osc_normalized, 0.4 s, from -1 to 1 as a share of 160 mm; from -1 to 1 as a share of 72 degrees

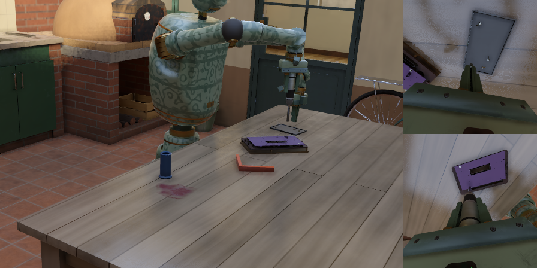R 546 -5 250, 1 -1 -100, -73 -68 0, 31. L 501 186 68, 1 -11 -99, 19 98 -11, 2. Base. Camera 1324 -1947 692, -50 81 -30, 84 54 5

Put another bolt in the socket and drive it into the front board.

[-0.420, 0.224, 0.059, 0.000, 0.000, -0.262, 0.61, -0.074, -0.139, 0.048, -0.219, 0.053, 0.315, 1.00, 0.000, 0.000, 0.000]
